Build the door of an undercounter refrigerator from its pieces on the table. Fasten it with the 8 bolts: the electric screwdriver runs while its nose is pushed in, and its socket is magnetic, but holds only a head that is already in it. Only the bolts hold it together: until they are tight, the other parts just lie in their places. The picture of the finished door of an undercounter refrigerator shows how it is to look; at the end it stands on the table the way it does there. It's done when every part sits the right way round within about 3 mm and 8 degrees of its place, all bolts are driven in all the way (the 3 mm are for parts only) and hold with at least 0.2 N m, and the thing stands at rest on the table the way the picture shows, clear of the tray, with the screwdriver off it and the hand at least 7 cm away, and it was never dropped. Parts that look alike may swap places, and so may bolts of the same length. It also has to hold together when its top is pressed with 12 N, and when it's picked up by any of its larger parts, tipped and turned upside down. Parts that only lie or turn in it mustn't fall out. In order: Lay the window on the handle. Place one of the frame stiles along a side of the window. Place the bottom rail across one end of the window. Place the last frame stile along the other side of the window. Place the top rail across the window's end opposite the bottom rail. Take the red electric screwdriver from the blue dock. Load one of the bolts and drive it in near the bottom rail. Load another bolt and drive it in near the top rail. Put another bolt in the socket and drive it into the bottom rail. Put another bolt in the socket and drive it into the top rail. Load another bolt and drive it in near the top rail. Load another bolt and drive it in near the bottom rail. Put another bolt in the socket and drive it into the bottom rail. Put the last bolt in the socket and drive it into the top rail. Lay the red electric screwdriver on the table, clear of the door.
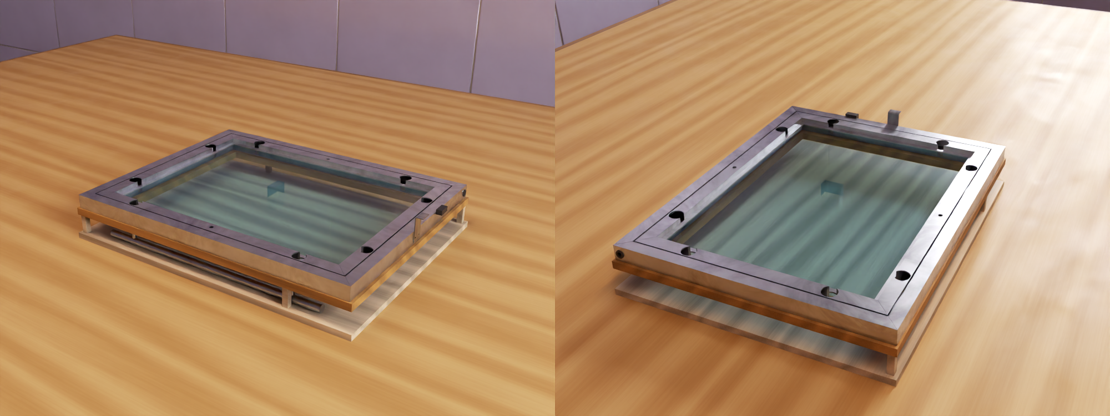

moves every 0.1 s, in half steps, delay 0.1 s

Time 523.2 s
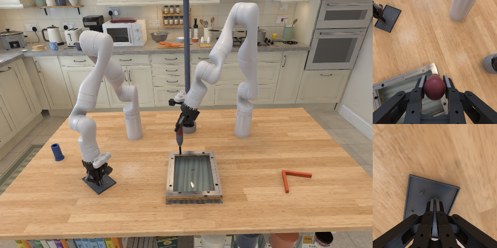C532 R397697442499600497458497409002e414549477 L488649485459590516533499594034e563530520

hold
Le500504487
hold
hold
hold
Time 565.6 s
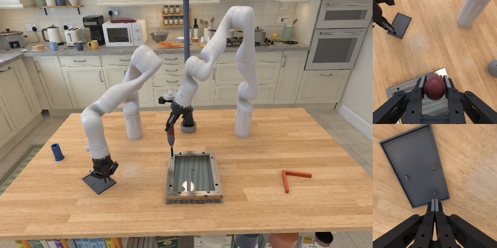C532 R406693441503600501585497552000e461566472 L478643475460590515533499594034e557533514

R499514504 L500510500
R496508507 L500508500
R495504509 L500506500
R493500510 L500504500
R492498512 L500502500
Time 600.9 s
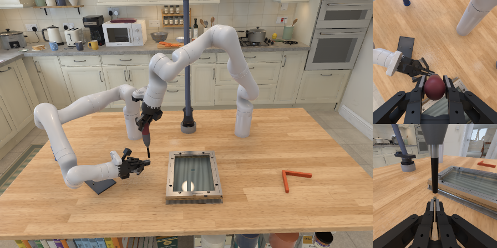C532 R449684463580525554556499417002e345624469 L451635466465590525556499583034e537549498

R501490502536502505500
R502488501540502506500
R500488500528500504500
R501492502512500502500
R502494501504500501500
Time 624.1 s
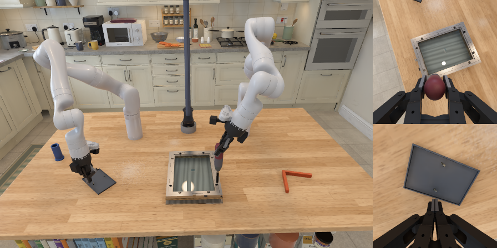C532 R386690441502600499594497466000e356562494 L529641430459590515533499594034e572541491

R500502500
R502508501 L500500500
R502514501 L500504500
R504520501 L498510499
R501522502 L498512499
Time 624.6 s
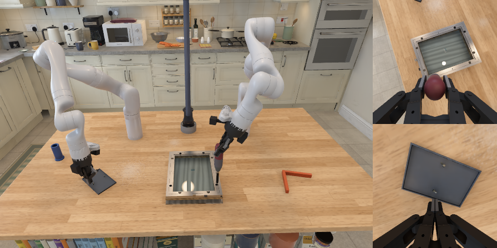C532 R386692441502600499594497466000e356563493 L529643430459590515533499594034e572541490

R503520505 L498512499
R501512502 L500510500
R505506506 L500508500
R503504511 L500506500
R504500514 L500504500
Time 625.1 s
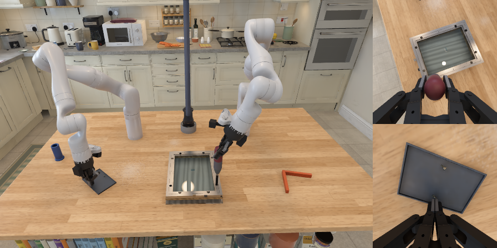C532 R387696442502600499594497466000e356564491 L529646430459590515533499594034e572542489

R504500514
R506500514 L500500500
R506500514
R505500512
R502500507
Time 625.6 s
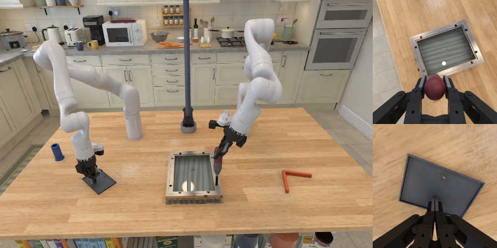C532 R389695446502600499594497466000e357562493 L529646430459590515533499594034e571542489

R501498504
R499496502
R501490498500498500500
R501486496500496500514
R501482496500494500509
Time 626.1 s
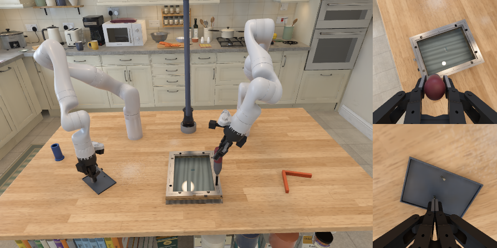C532 R389694446502600499594497467000e357561494 L529646430459590515533499594034e571542489

R501484498500490500500
R503486497500488500500
R504488499500488500500
R504490499500490500500
hold
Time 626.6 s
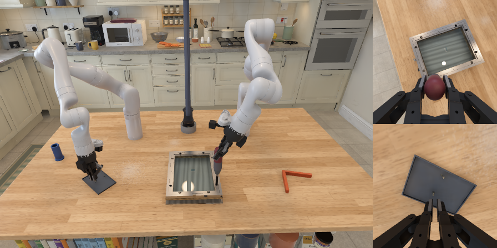C532 R389690446502600499597497476008e357560496 L529646430459590515533499594034e571542489

hold
R500500500
R500500500500498500500
hold
hold
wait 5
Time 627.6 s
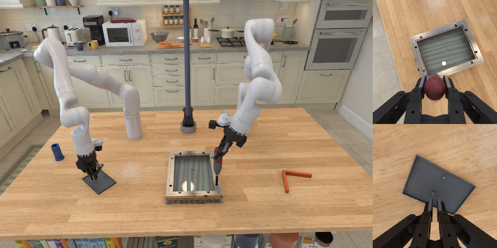C532 R389690446502600499597497478008e356560496 L529646430459590515533499594034e571542489

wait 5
L500502500
L500508500
L500512500
L500512500
L500516500
L502520501
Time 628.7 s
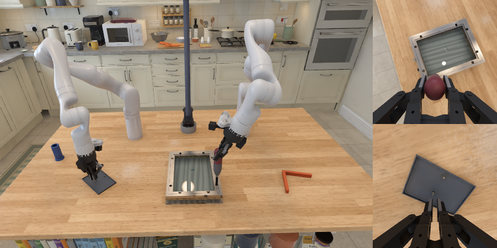C532 R389690446502600499597497478008e356560496 L528648430459590515533499594034e571543488

L502518501
L501518502
hold
L499518502
hold
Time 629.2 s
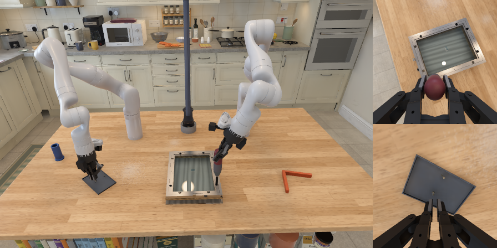C532 R389690446502600499597497478008e356560496 L528649430459590515533499594034e571543488

L500518500
hold
hold
L502518501
hold
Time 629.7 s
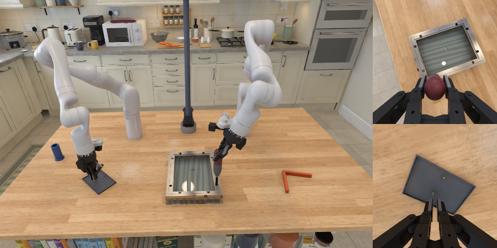C532 R389690446502600499597497478008e356560496 L528649430459590516533499594034e571543488

hold
L501518502
hold
hold
L500518500
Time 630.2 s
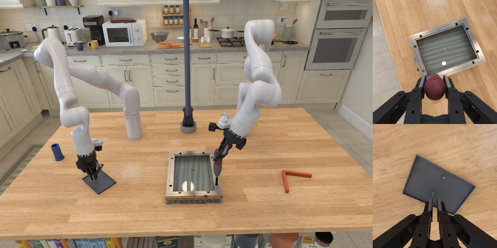C532 R389690446502600499597497478008e356560496 L528649430459590515533499594034e571543488

hold
L502520501
hold
L501518502
hold
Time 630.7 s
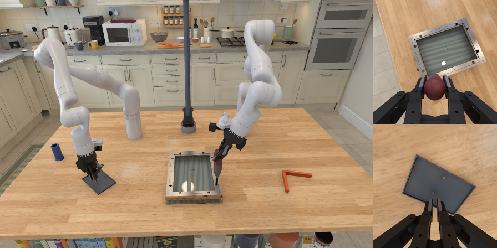C532 R389690446502600499597497478008e356560496 L529649430459590516533499594034e571543488

hold
hold
hold
hold
L502518501
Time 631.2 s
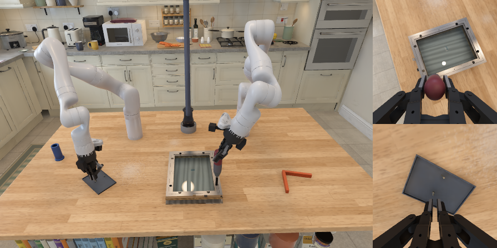C532 R389690446502600499597497478008e356560496 L528649430459590515533499594034e571543488

hold
hold
hold
L499518502
hold
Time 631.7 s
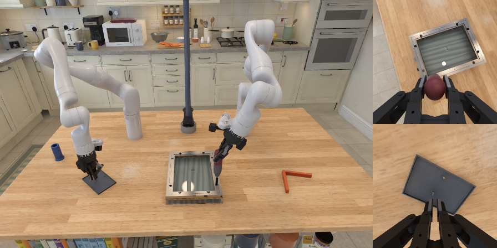C532 R389690446502600499597497478008e356560496 L529649430459590515533499594034e571543488

hold
hold
hold
hold
hold
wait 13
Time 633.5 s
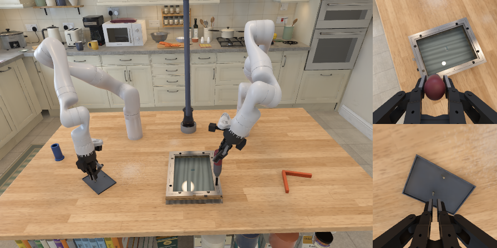C532 R389690446502600499597497478008e356560496 L528649430459590515533499594034e571543488

hold
hold
hold
hold
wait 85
R498504499500504500500
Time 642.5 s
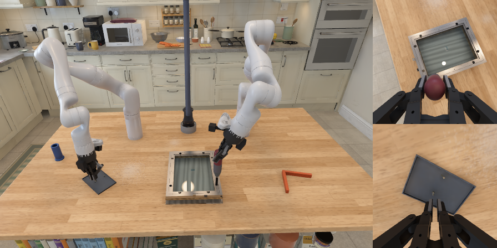C532 R389690446502600499597497478008e356560496 L528649430459590515533499594034e571543488

R496510501500508500500
R496518501502510499500
R497524503502510499500
R498522501500508500500
R498516501499506502500
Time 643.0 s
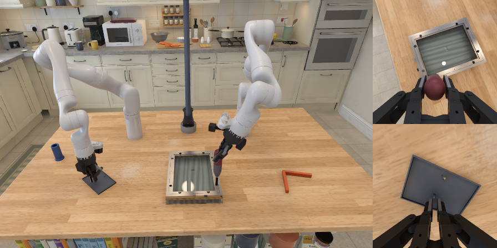C532 R389694446503600500595497470008e356562493 L528649430459590515533499594034e571543488

R498512499
R500510500
R500508500
hold
R500504500
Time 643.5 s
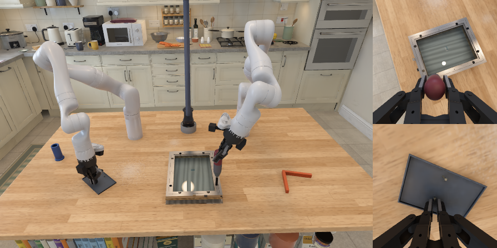C532 R388697446502600499595498469008e356563492 L528649430459590515533499594034e571543488

R500504500
hold
R500504500501500498492
hold
R500504500500500500500
hold
R500498500
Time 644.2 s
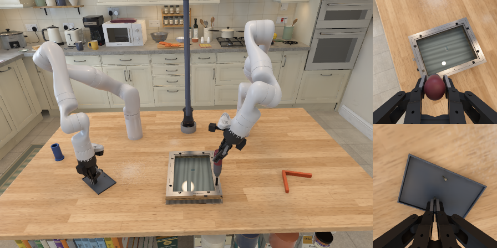C532 R388697446502600499595497469002e356563492 L528649430459590515533499594034e571543488

hold
R500504500
hold
hold
hold
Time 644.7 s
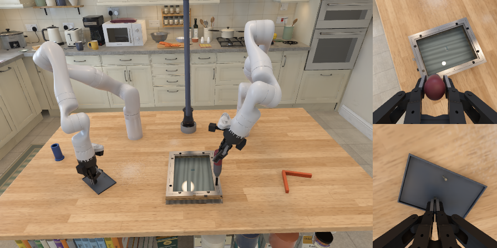C532 R388697446502600499595497469002e356563492 L528649430459590515533499594034e571543488

hold
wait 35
L502516501
R500496500 L502510501
R502486501 L501500502
R504472501502500499500 L499480504
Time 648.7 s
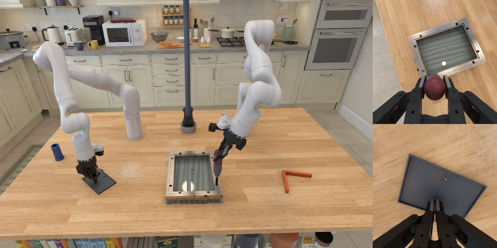C532 R388696446503600499595497469002e356563492 L529649430459590515533499594034e571543488

R508462502505502497500 L494464505
R521458506512504493500 L481448509500502500500
R538458512521506487500 L464440516500504500500
R559466518532508483500 L444448525500506500500
R577476521540510477500 L430456531500508500500
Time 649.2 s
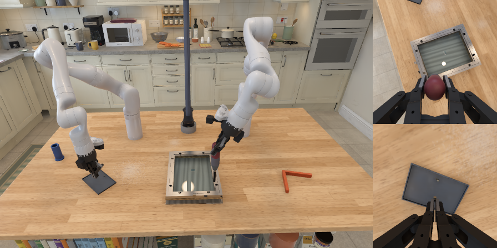C532 R394686448509599509594495465002e356563492 L523639432459590516535499594034e570540494

R592486526548510473500 L414468537500510500500
R601490526553512470500e497594413 L406474543500510500500
R604494529555512469500 L403478546500508500500
R601498531555512469500 L403482546500508500500
R600500530555514469500 L401482545499510502500
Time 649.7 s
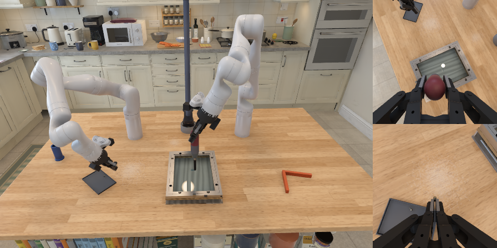C532 R418682454534581547587491452002e356584472 L500632443461590519542499591034e561539498

R598502528555514471500 L400482547499510502500
R596506527553512470500 L402486548500510500500
R592508526549512471500 L402486548500510500500
R577510523543512475500 L400490547501510502500
R562510517533510481500 L402492548499510502500
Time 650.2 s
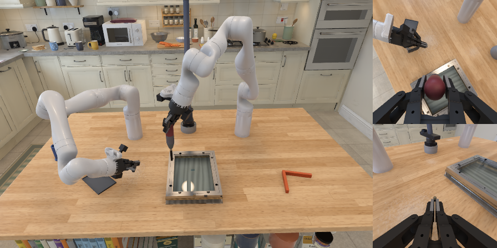C532 R442682460557542570579494439002e360614458 L474628455463590523550499587034e549542499

R543510511523506486500 L411496540499508502500
R525508506513504491500 L422504537500508500500
R511504503 L440512526
L454520522499504502500
L474522509499502502500
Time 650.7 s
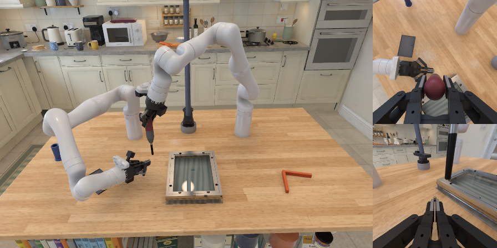C532 R450684462563526573576497435002e362623456 L453629465465590525556499583034e538547499

L489522503
L498518501
L500512500
hold
hold
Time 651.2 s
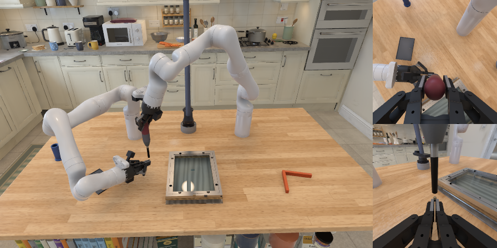C532 R450684462563526573576497435002e362623456 L451635466464590525556499583034e537549499

hold
hold
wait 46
R500498500506500502500
R500496500516500509500
R500492500525502514500
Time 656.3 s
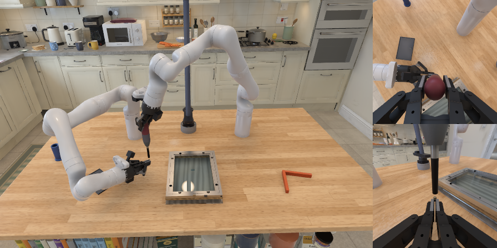C532 R450684462563525574576500435002e363624455 L451635465464590525556499583034e537549499

R500488500535502517500
R500488500531502516500
R499490502518500510500
R500492500
R500494500502500501500
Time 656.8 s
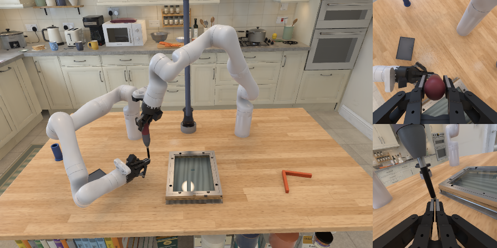C532 R450681462562516577574523436002e367625453 L451634465464590525556499583034e537549499

R499496502
R498498501
R497498503497502497500 L500502500500498500500
R497498503492506491500 L500500500500492500500
R498498501489512486500 L501500498500480500500
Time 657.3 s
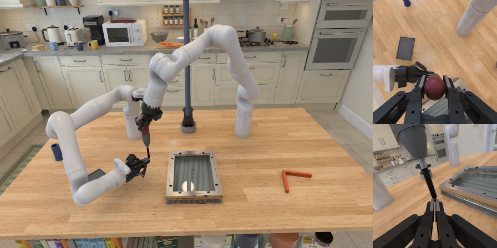C532 R449681463562516576573521436002e364625454 L451634466464590525555499583034e537548499

R498500501489520486500 L499500498498470499500
R500500500492524491500 L501500498499464498500
R499498502497526497500 L501498498499460498500
R499496502499526498500 L501498498499460498500
R498498501499528498500 L498500499499460498500
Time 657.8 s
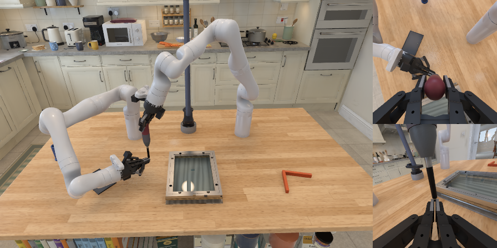C532 R449681463577516562561511421002e350624465 L451634465457589514528499596034e541542508

R499500502499526498500 L498500499499460498500
R498498501498526499500 L501500498498462499500
R499498502498524499500 L501498498501466498500
R498498501496522499500 L500496500498470499500
R498500499495512496500
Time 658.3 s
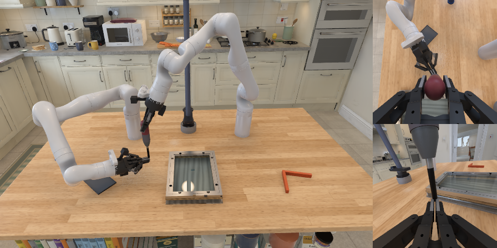C532 R449681464589516542541509409002e338623477 L451635464456590499494499600034e541538517

R499500498491496495500 L498498501499506498500
R503500497489484495500 L500498500501522498500
R502500494487482494500 L502500499500528500500
R501498496491488495500 L502498499502520501500
R500498500495498496500 L501500498502502501500
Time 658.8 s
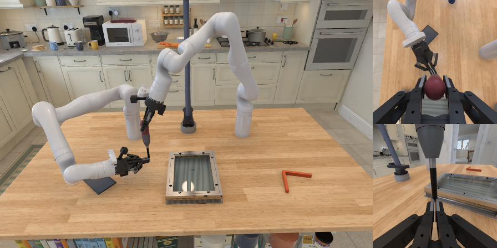C532 R449681463587516546547498412002e340625474 L450634465457590502504500600034e540540514

R500498500499504498500 L502498501500492500500
R502498501500504500500
R500498500
hold
L501500498500498500500
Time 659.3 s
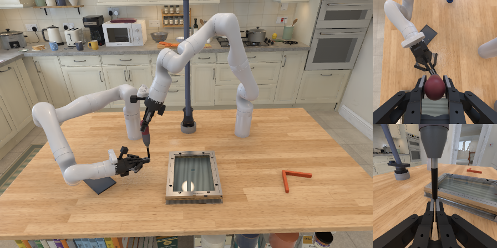C532 R449681463588516545546497411002e339624475 L451634465456590501502500600034e541539515

hold
L502500501
L502500501500500500500
hold
hold
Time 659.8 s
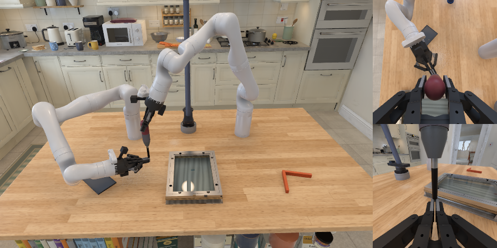C532 R449681463588516545546497411002e339624475 L451634465456590501501500600034e541539515

hold
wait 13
R500498500501500498500
hold
hold
hold
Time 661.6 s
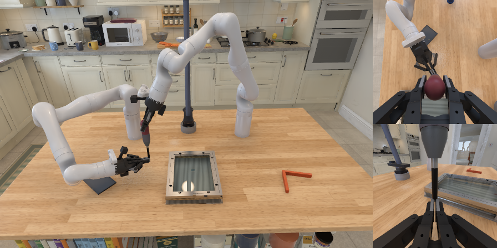C532 R449681463588515545546497411002e339625475 L451634465456590501501500600034e541539515

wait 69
R500500500500500500514
R500500500500500500508
L500498500
hold
hold
hold
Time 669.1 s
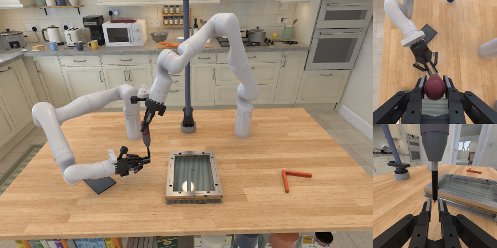C532 R449680463588515545546497411014e339624475 L451635465457590501501499600034e541539515

hold
hold
R496500499 L500494500
R489500495 L500486500
R478500489501502502500 L506476495
R469500484505506506500 L512472487500502500500
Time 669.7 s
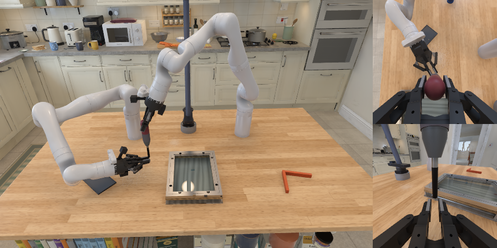C532 R448681462588515545546497411014e339624476 L451633465456590501501499600034e541539516

R461498484507514511486 L523472471499506502500
R457498485511522518500 L534474458499510502500
R453496488517532526500 L546482445500512500500
R456496495522540532500 L554492433500514500500
R457498497524546537500 L563504423500514500500
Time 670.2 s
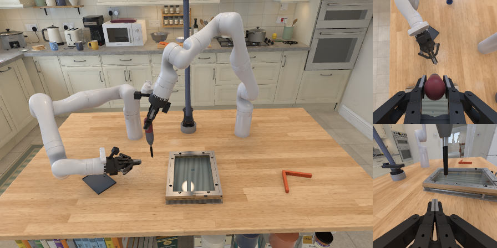C532 R437680459592526529527513405000e332610488 L459627455457590504509500600034e545539509

R458498500524548539500 L564510421502516501500
R456498499526548539500 L561512422502516501500
R456500499526550539500 L562516425500516500500
R458500500526550539500 L562518425500514500500
R456502501526548539500 L562522427500514500500
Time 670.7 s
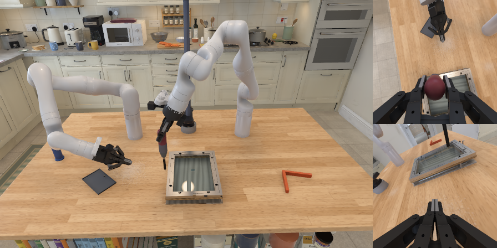C532 R427680458584554500477536410000e336578505 L476630435457590511523499597034e550546492

R456502501526548539500 L555530435500514500500
R456502501525548541500 L543530446500510500500
R458504502524548539500 L530530463500508500500
R456506501524546539500 L520528477
R460508502524542537500e633416482 L510522486
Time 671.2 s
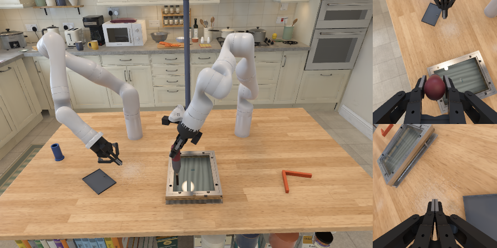C532 R416681458557581484429538440000e359550511 L488638421459590516533499594034e552555480

R466506500521538534500e641428469 L504512493
R468504501520536531500e635446470 L501508498
R470504501519532529500e624460471 L500504500
R473504500517530528500e616474470
R474506503515528526500e608484468
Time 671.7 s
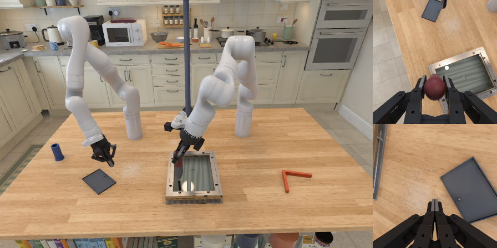C532 R407683458527595487406523474000e391537503 L489642419459590515533499594034e552556479

R474508503515528526500
R474514503518528524500e601504457
R475518501518526524500
R477520501514522523500
R483522501511518518500
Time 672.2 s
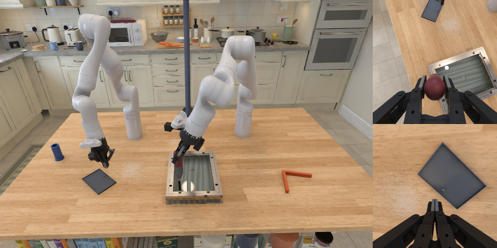C532 R400686459505600496400505502000e413537494 L489641419459590515533499594034e552555479

R491522502509510511500
R496518501
R499512502501500502500
L500498500500502500500
hold
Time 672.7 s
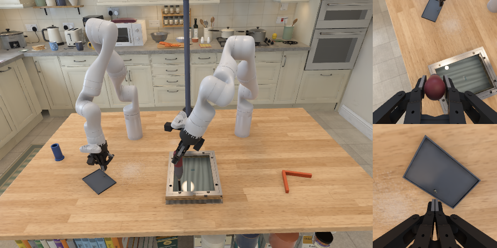C532 R398690459498600500400498509000e417540489 L489641419459590515533499594034e552556479

L500498500
hold
hold
hold
hold
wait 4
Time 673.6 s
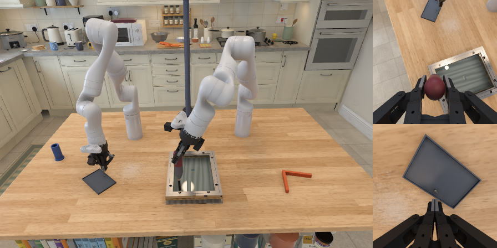C532 R398690459497600500400497508000e417540489 L488641419459590516534499594034e552556479

hold
hold
hold
hold
hold
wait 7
